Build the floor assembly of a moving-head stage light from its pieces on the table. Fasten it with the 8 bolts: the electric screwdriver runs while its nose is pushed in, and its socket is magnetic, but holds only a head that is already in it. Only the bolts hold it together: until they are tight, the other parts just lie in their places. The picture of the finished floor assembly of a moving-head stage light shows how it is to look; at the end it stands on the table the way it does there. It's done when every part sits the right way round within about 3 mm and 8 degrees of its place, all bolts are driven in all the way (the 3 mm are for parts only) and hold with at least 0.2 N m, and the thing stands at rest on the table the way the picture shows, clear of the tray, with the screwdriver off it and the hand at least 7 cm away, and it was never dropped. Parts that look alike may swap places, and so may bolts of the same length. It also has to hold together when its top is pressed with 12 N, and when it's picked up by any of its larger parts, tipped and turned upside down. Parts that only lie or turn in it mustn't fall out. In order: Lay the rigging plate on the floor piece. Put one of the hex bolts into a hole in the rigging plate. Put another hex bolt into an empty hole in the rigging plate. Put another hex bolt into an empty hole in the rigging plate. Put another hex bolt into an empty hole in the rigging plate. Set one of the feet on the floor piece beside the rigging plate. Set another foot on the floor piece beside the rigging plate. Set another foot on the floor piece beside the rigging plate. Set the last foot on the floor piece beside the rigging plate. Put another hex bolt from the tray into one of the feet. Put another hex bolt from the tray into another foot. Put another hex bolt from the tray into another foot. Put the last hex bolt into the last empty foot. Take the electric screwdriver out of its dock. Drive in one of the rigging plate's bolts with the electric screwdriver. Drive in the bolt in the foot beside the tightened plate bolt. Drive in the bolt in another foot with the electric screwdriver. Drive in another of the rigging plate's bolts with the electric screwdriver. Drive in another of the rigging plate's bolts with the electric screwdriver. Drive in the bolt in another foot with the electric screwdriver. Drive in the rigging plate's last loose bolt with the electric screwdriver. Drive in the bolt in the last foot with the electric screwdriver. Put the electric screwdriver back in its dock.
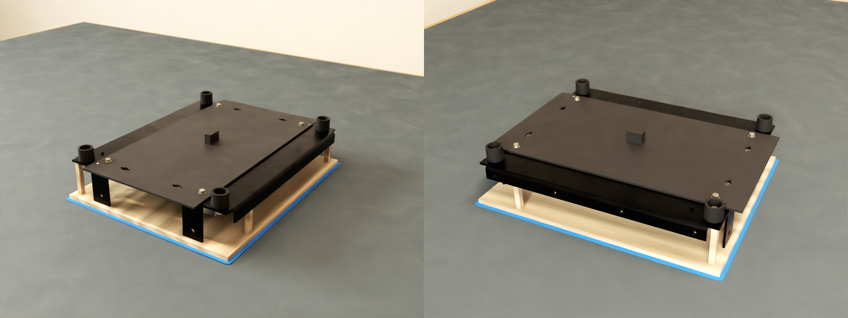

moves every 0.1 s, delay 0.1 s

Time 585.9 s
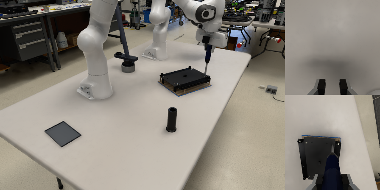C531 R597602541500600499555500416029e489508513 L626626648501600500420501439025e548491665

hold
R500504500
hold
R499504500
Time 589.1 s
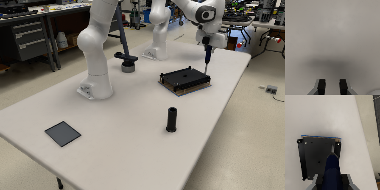C531 R597603541500600500555500417029e489508513 L626625648501600500420501439025e548491665

hold
hold
hold
hold
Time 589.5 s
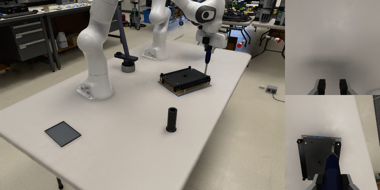C531 R597603541500600500555500416029e489508513 L626625648501600500420501439025e548491665

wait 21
R499499500
R499494500
R500488499
R502482498
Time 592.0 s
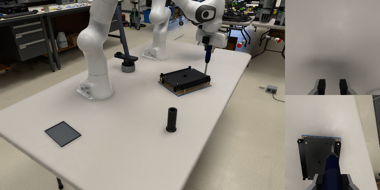C531 R597602541500600500555499416029e488508513 L626626648501600500420501439025e548491665

R507482495
R511490491
R511498490
R510501493
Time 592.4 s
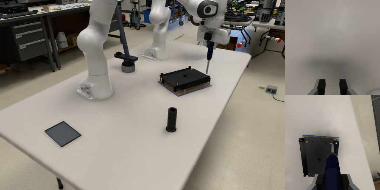C531 R600596538500600500555500416029e489509512 L626626648501600500420501439025e548491665

R506503497
R502503499
R500502500
R500500500
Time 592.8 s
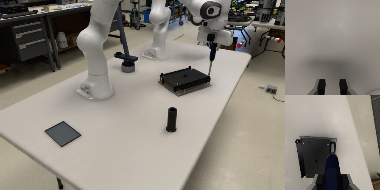C531 R602598537500600500555500416029e491510512 L626626648501600500420501439025e548491665

hold
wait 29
R500500499
R500501499
R500503499
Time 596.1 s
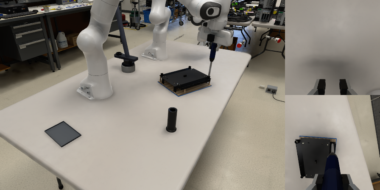C531 R602598537500600500555500416029e491510512 L626626648501600500420501439025e548491665

R500503500
R500503500
hold
R499502500
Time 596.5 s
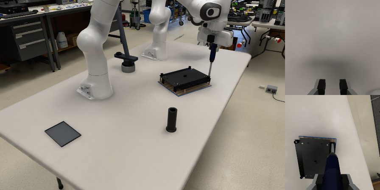C531 R602599537500600500555500416029e491510512 L626626648501600500420501439025e548491665

hold
R499502499
hold
hold
hold
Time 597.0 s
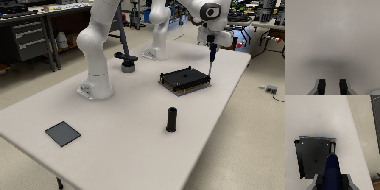C531 R602599536500600500555500416029e491510512 L626626648501600500420501439025e548491665

hold
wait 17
R499501500
hold
R499501500
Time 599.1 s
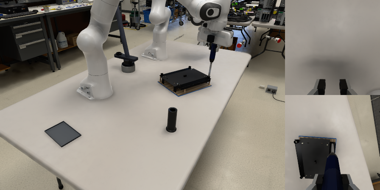C531 R602599536500600500555500416029e491510512 L626626648501600500420501439025e548491665

hold
R499501500
hold
hold
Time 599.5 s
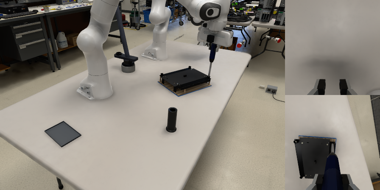C531 R602599536500600499555499416029e490509512 L626626648501600500420501439025e548491665

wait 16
R500501500
R500503500
R500504500
R500505500
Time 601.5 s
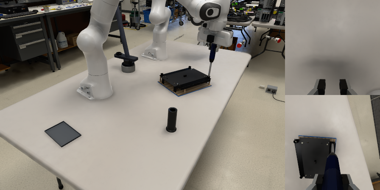C531 R602599536500600499555499416029e491510512 L626626648501600500420501439025e548491665

R500505501
hold
R500503501
R499501500
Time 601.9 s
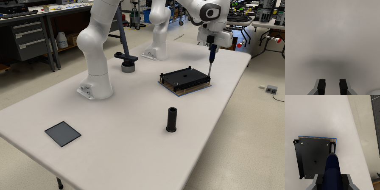C531 R602600537500600499555499416029e491510512 L626625648501600500420501439025e548491665

hold
R500500500
R500500500
hold
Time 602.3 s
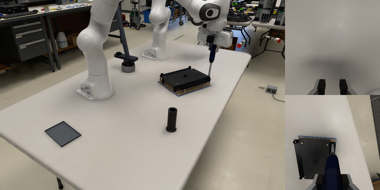C531 R602599536500600499555499416029e491510512 L626626648501600500420501439025e548491665

hold
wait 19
R500503500
R500504500
R500504500
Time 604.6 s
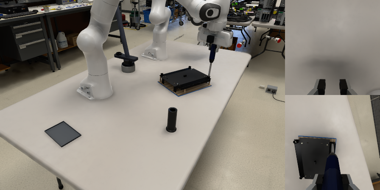C531 R602600536500600499555499416029e491510512 L626626648501600500420501439025e548491665

R500504500
hold
R499504500
R499504500
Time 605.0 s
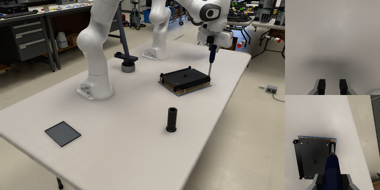C531 R602600536500600499555499416029e491510512 L626625648501600500420501439025e548491665

R500505500
hold
hold
R499504500
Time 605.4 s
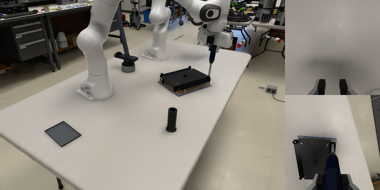C531 R602600536500600499555500416029e491510512 L626625648501600500420501439025e548491665

hold
R499505500
hold
hold
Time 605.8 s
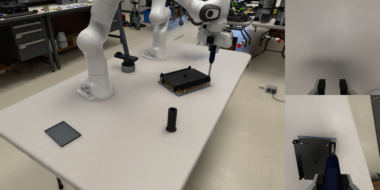C531 R602601536500600499555499416029e491510512 L626625648501600500420501439025e548491665

hold
hold
R500505500
hold
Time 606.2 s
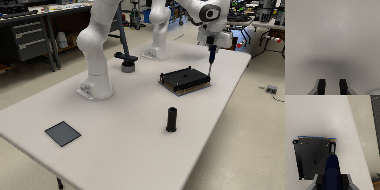C531 R602601536500600499555499416029e491510512 L626625648501600500420501439025e548491665

hold
hold
hold
R499505500
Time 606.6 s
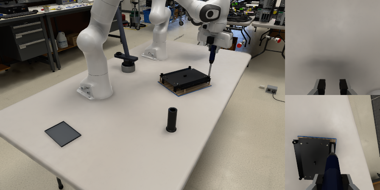C531 R602601536500600499555499416029e491510512 L626625648501600500420501439025e548491665

hold
R500505500
R500505500
hold
